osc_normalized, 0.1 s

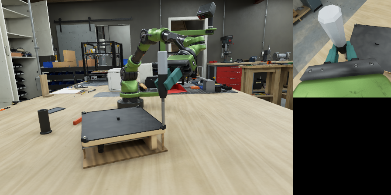R 580 181 225, 59 -59 -55, -71 -71 0, 28. Camera 1141 149 301, -98 -4 -20, -3 100 -3

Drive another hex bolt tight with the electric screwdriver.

[0.000, 0.000, 0.000, 0.000, 0.000, 0.000, 0.99]
